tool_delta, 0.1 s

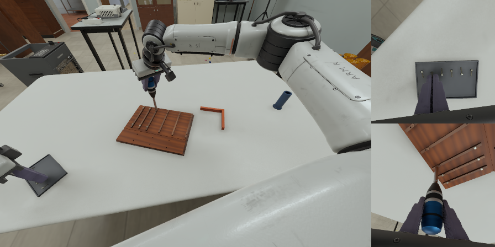R -164 327 497, -33 85 42, -79 0 -61, 37. L -520 466 134, 0 100 0, -90 0 43, 2. Base. Head -20 50. Camera 492, 0 77 64, 100 0 0

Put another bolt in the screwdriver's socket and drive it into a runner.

R501500501500500500490 L500500489500500499498 B500500500
